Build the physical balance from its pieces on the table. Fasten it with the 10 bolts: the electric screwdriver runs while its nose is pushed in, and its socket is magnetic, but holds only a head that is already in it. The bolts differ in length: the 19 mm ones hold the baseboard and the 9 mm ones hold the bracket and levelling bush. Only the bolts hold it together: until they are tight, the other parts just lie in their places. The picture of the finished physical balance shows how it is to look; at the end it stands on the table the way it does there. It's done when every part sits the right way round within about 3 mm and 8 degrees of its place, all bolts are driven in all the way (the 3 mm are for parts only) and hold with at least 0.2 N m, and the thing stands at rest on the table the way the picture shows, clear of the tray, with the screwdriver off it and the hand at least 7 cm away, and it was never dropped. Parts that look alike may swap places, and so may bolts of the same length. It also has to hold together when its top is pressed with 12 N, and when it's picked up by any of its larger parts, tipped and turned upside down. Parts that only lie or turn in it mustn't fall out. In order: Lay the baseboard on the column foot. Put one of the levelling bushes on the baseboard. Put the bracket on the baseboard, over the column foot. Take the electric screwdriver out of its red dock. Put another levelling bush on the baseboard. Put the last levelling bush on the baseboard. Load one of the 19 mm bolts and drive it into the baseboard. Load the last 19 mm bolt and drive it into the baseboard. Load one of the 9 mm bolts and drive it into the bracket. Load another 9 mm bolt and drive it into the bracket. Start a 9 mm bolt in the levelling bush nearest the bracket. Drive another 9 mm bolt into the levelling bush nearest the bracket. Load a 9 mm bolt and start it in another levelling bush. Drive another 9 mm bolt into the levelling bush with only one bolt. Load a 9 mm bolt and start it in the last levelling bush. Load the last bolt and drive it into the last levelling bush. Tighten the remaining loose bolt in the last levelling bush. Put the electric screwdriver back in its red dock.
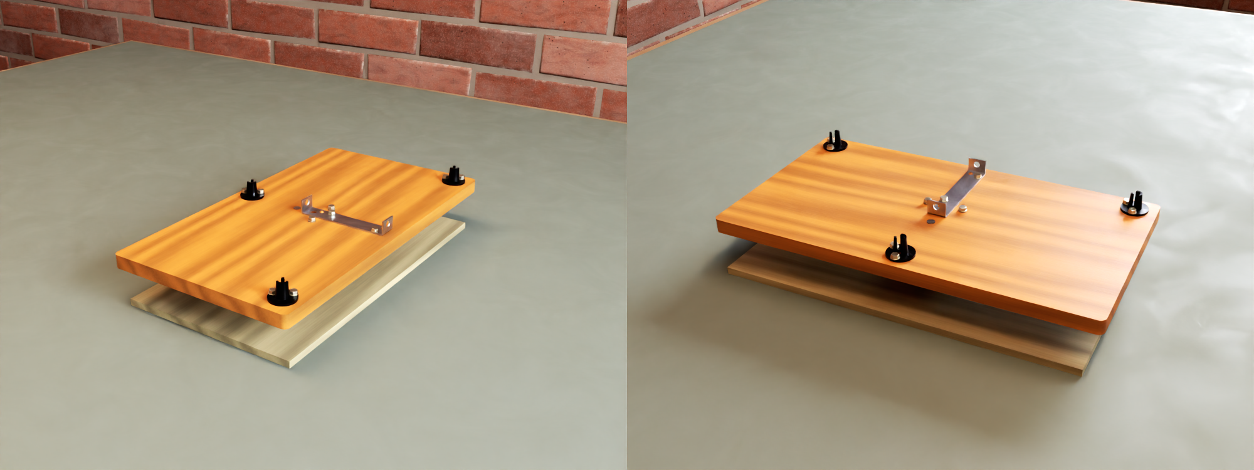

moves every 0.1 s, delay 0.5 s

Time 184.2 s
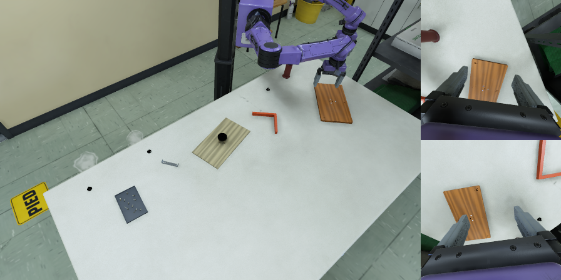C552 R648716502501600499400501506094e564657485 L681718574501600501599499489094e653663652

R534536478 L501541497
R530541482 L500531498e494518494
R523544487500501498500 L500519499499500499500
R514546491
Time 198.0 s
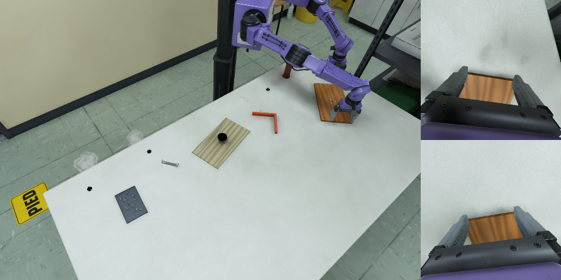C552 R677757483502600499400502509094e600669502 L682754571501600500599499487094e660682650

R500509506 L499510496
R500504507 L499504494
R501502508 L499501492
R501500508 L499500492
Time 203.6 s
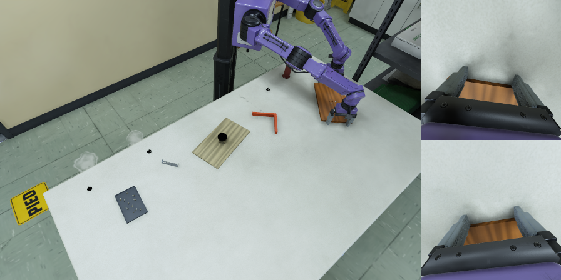C552 R677766485502600497400502509094e602673504 L683764569501600502599499488094e656687643

R499450507503502500500 L501448493498502501500
R499450508502502500500 L500448494498502501500e502477502
R498449508502502500500 L499448495498502500500
R498450508503502500500 L500448495498502500500
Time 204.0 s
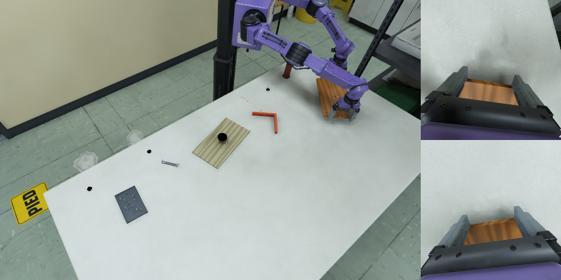C552 R676756485502600496401502510094e599667502 L683754569502600502599499486094e658682645

R497450508503503500500e489480496 L500448494498503501500e499477498
R495450509503503500500 L499448494498503501500
R493449510502503500500 L498449495498503501500
R487451513502503499500 L493452498498503500500e498478501
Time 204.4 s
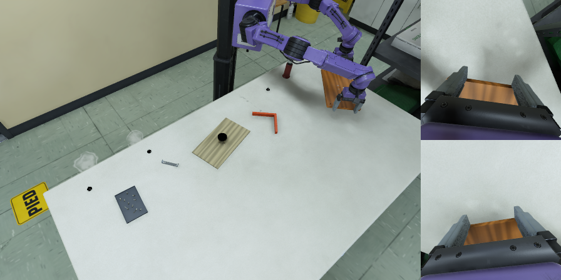C552 R675739485501600496401502514094e595658500 L685736568502600502599499483094e660674646

R481455516502503499500 L487455500498503500500
R473465520503503500500 L478465504498503501500
R469476522503502500500 L472475507498502501500
R472488521 L472487507e505493517
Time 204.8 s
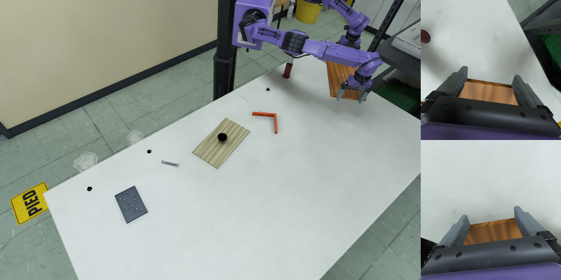C552 R673719486501600497402502518094e590648498 L686716568502600502598499479094e660663647

R478494518503501500500 L477494504498501501500
R488498514 L486498500
L492500497
hold
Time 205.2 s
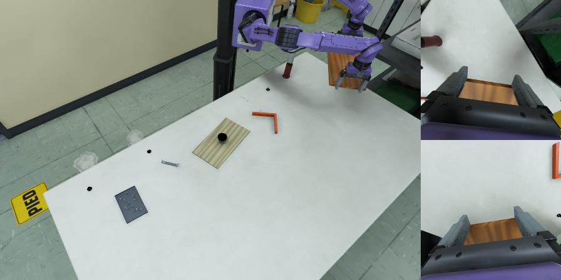C552 R665707489501600496402502522094e582643496 L682704571502600502597498475094e660658649

L496498495498499501500
hold
hold
hold
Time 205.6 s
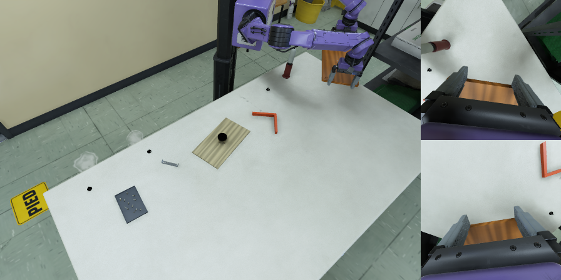C552 R658705492501600496403502523094e573641493 L676702574502600502596498473094e662655654

hold
hold
hold
hold
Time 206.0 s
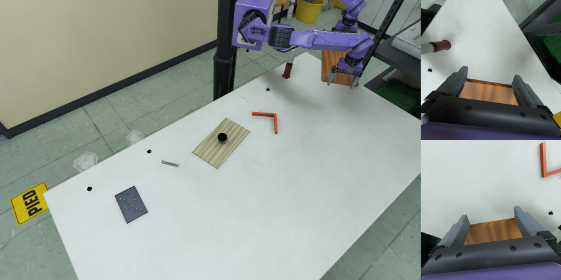C552 R658705492501600497403501523094e573641493 L676702574502600502596499473094e662655655

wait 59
R503498509 L496498496 B498500505
R507498512502498499500 L498498500498498501500 B493500514
R513497519502496499500 L500498508498496501500 B488500525
R519496526502495499500 L502498516497495501500 B484499535
R522496531502494499500 L503497520497494500500 B479499545
R522497532502494499500 L504498521497494500500 B475499553
R519497531503494500500 L501497519498494500500e501501520 B471498560
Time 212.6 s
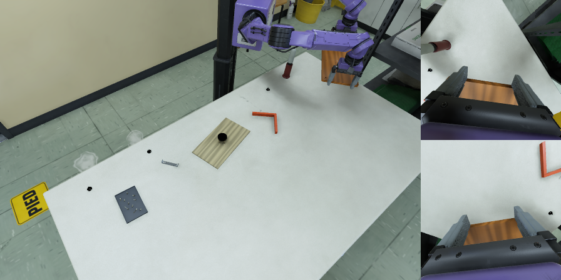C552 R658706493501600497403501523094e573641494 L676702574502600502597499474094e661655655

R515497529503495500500 L499497516498495500500 B468498568
R512497529503495500500 L498497514498495500500 B466498572
R508498527502496500500e512502510 L498497512498496500500 B464497576
R506498524502496500500 L498497509498496500500 B462497581
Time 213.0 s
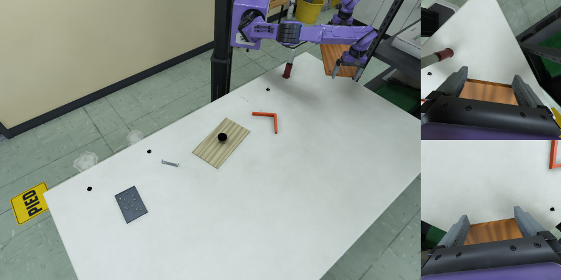C552 R669706510501600497400501509094e585639501 L675702593501600502599499488094e652655673

R503498522 L497497506 B461497582
R499497517503498500500 L497498501 B461497581
R497498512 L498497497499498499500 B461497581
B462497579
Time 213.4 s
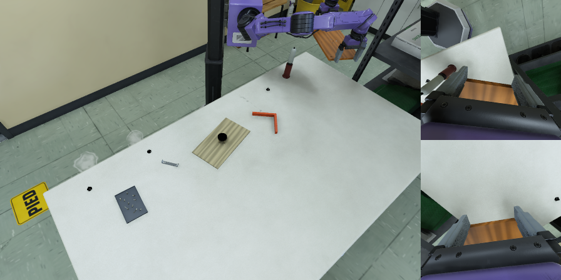C552 R680705546501600497401501484094e600639518 L665702628501600502599499513094e626655701

R496499504 L501497491498499499500 B464497576
R495499500 L503498489498500499500 B466497571
R496499495503501501500 L506498486498501499500 B469498564
R496499490502502501500 L509498482498502499500e510504490 B473498556
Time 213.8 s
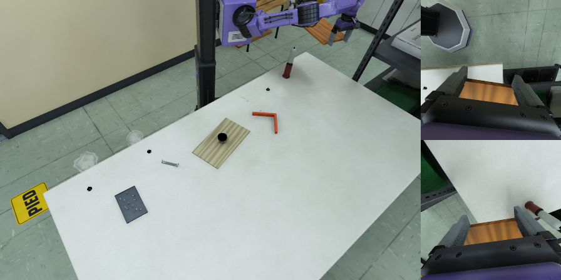C552 R679705592502600497411501455094e611639544 L640702666500600502591499542094e577654726

R497499485502503501500 L512498479498502499500 B476498549
R498499483502503502500 L514499478498503499500 B480499542
R498499482503503502500 L515499478498503499500 B485499532
R498498479503504502500 L516498476498504499500 B490499522
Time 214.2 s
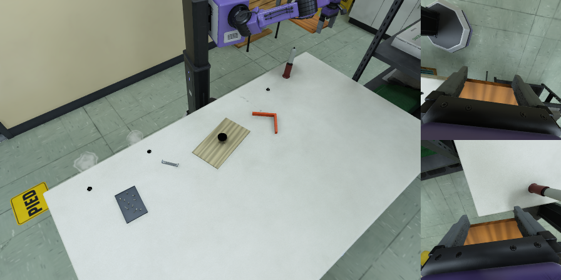C552 R667705622503600498423501437094e612639559 L613702686500600502579499561094e541654730

R499499477502504501500 L517499475499504499500 B494499513
R499499476502504501500 L517498474498504499500e517503483 B495499505
R498499479502504501500 L516498476498504499500 B487499501
R496498485502503502500 L511498480 B474499500
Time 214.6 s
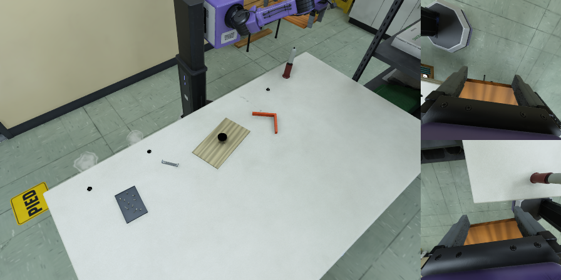C552 R659705632503600498429501430094e610639563 L599702691499600502574499568094e526655727

R492495491 L505496483498501498500 B460499498
R489494493502501501500 L501495484498501498500 B449500495
R490495495 L501495486 B441500495
B437500496
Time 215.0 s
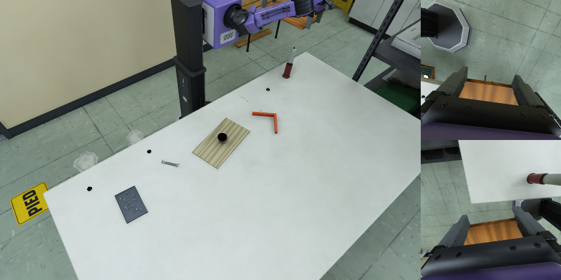C552 R657706626503600499427501432094e607640555 L598702686499600503575499566094e523655719

B437500497
B442500496
R495498508 L502499496 B450500497
B460501497
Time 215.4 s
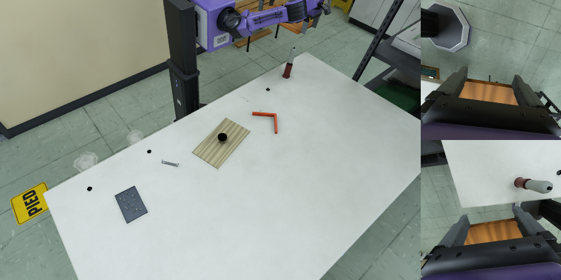C552 R642705611503600498425501434094e590640540 L586702673499600503577499564094e509655705

B473501497
R497500508 L505500496 B488501498
L505500497 B498501497
R497501508 L506500496 B501501492
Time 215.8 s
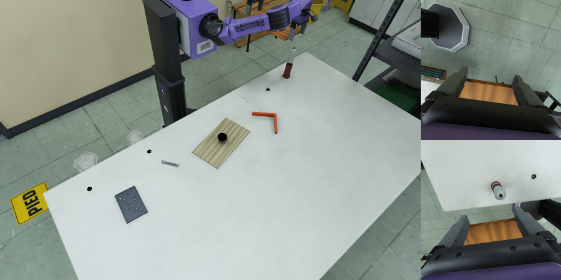C552 R623705596503600498425501434094e574641528 L567702658499600503577499563094e493655693

R496499501502500502500 L506499491498500499500 B500501485
R494497490503502501500 L506497482498501499500 B500501476
R493496482503503501500 L508496476499503498500 B500501467
R494498479503504501500 L511498474498503499500 B500501459
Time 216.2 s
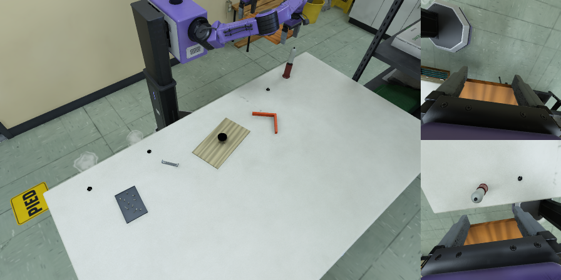C552 R613705588503600499424502435094e564640520 L557702650500600503578498563094e484655686

R495499481502504501500 L512499475498503499500e511504483 B500501453
R494499484502503501500e493509481 L510499477498503499500 B500501446
R492498485502503501500 L507498477498503499500 B500501440
R490498486502503501500 L504498477498503499500 B500501434
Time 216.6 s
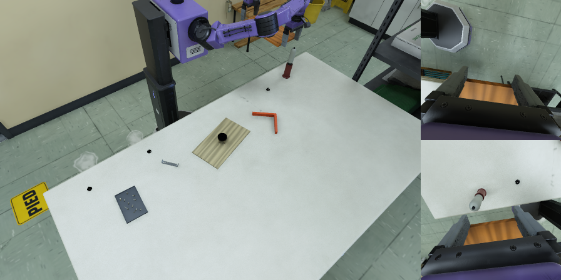C552 R614705577503600498420501440094e558641509 L563702643499600503582499557094e493655681

R490497487503503501500 L503497477497502499500 B500501429
R491498489503502501500 L502498478497502499500 B500501425
R492498492503502501500 L501498480497502499500 B500501422
R492498495 L499498483 B500501419
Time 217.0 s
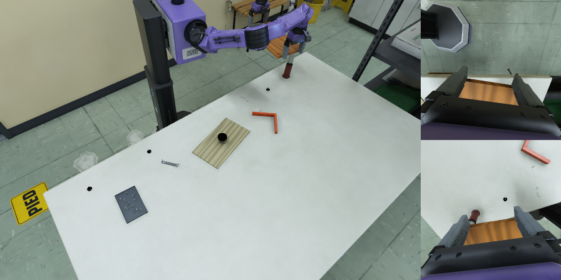C552 R610706544503600498410502457094e542644487 L573702619500600503592499539094e511656667

R492498498502501500500 L497498484498501500500 B500501416
R492497500502501500500 L497497486498501500500 B500501414
R493497502502501500500 L496498488 B501501414
R496497504 L496498490 B501501414
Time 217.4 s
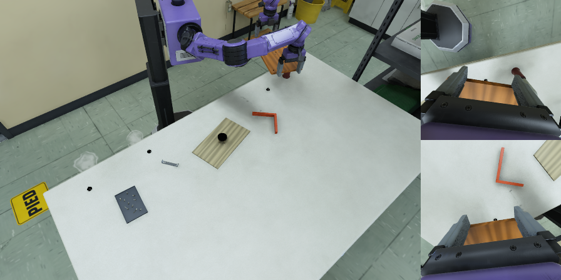C552 R598705510502600498402502478094e523645470 L578702591501600503598499518094e524656652

B500501414
B500501416
R502498509 L495498496 B501501419
R505498511502498499500 L496498499 B501501422
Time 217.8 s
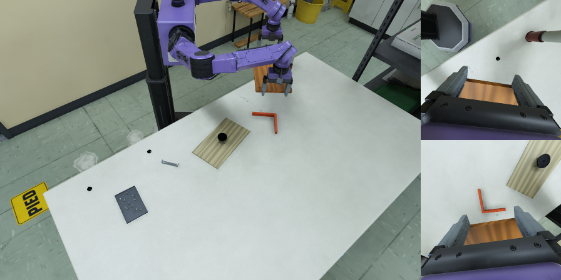C552 R570705469501600497400502509094e482647451 L576702552501600503599499488094e541656622

R509498512 L498498501498498501500 B500501424
R511497512502498499500 L499498502498498501500 B500501429
R512497513502497499500 L500498504498497501500 B501501435
R516497513 L501498505498497501500e507503508 B501501440
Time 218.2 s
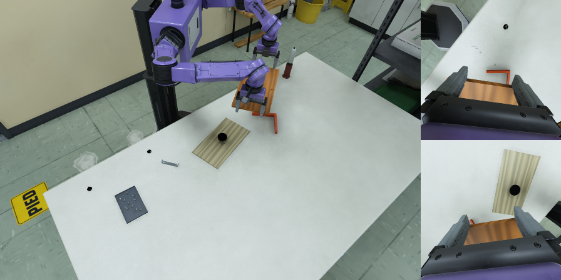C552 R538705442501600497406502533094e449647447 L564702521502600502593499463094e548656598

R519498513502497499500e514496499 L504499506498496502500 B501501445
R521498512502496499500 L504499507498496502500 B501501452
R522499513502496498500 L505499508498496502500 B501501460
R524498512502496498500 L506498509498496501500 B500501467
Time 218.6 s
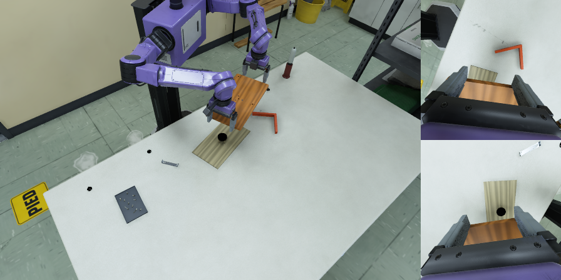C552 R508705427500600496414502552094e424646450 L550702500503600502584499445094e551655579

R526497513502496498500 L507498510498495501500 B500501474
R527497513502495498500 L508497511498495502500 B501501482
R529497513502495498500 L509497511498495502500 B501501491
R530498512502495499500 L510498510498495502500
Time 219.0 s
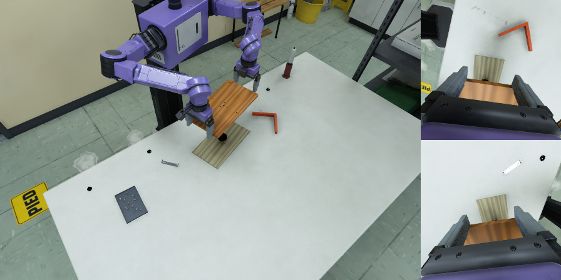C552 R489706421499600496421501561094e410644455 L539702488502600502577499436094e554656568

R527499512502495499500 L508499509499495502500
R520498511 L504498507
R514498510 L500498503498497501500
L497498499498498501500
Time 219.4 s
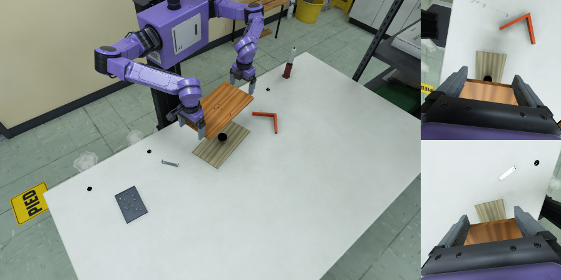C552 R485705421499600496423502563094e409643456 L537702486503600501575499434094e556656566

R506498507502499498500 L495498498
hold
hold
hold
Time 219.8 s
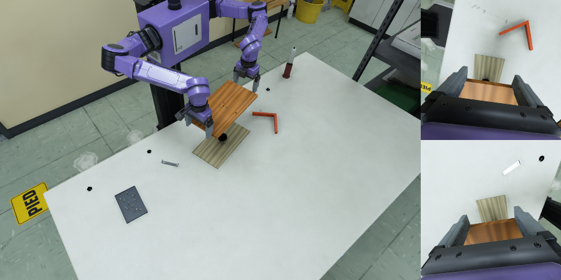C552 R492705422499600497420501560094e415641456 L541702490502600501578499437094e560655570

hold
hold
B500500500
hold
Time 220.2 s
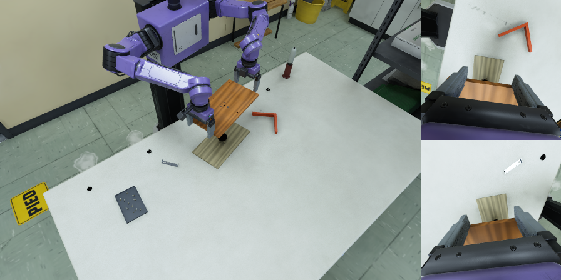C552 R494705423499600497420501559094e416641456 L542702491502600501578499438094e561654571

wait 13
R504502506 L494502496
R504509506 L494508495
R504518506 L494518495
R504526507 L495525495
R504530507 L495529496e502518498
R504530507 L495528496
R505529506 L494528496
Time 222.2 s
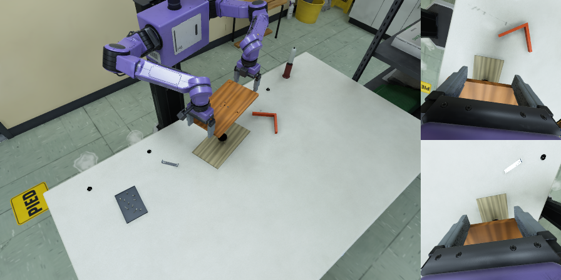C552 R494706423499600497420501559094e416641456 L542703491503600501578499438094e561655571

R505528506 L493528496
R505528507 L494529496e500518498
R505529507 L494529496
R505529507 L495529496
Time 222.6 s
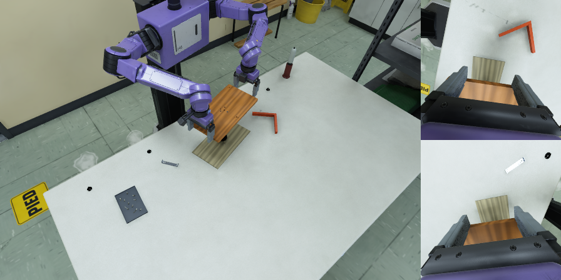C552 R493714422499600497420501560094e416643455 L542711490503600502578499438094e561659570

R505529506 L495528496
R504528507 L495528497e499518499
R504528507e504512496 L494528497
R504528507 L494528497e498519499
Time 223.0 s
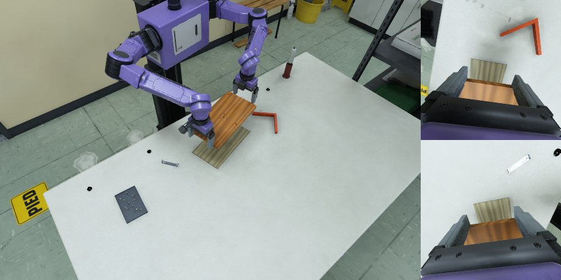C552 R494725422499600497420501560094e418647454 L542722490503600502578499438094e562664570

R504527506 L494527496
R504529507 L494529497
R504528507 L496527497
R504524507 L496523497
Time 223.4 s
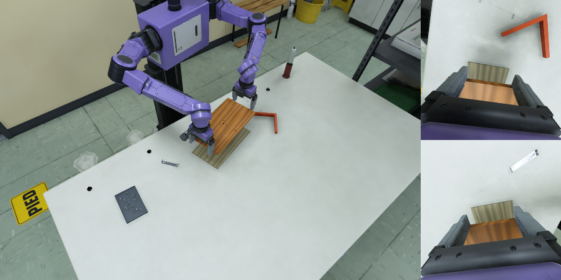C552 R494738422499600497420501560094e420653453 L542735490503600502578499438094e562672570

R504519507 L495519496e496513498
R504512506 L494512496
hold
hold
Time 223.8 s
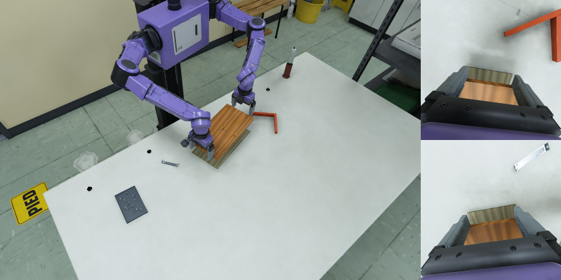C552 R494747422499600497420501560094e422655452 L542744490502600502578499438094e561676569

hold
hold
L495498496
hold
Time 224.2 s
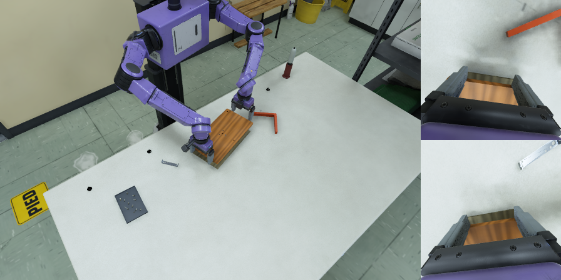C552 R493755422499600497420501560094e425658451 L542752490502600501578499438094e560681569

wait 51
R505501506 L494500496
R505503506 L494502496
R505503506 L494503496
R505502505
R505502505 L494501496
R505501506
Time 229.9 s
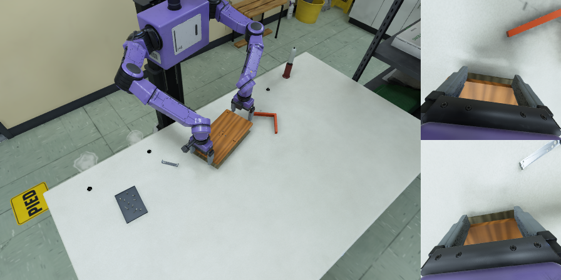C552 R493756422499600497420501560094e425658451 L542753490503600501578499438094e560681569

R505500506 L495500496
hold
L495498496
hold
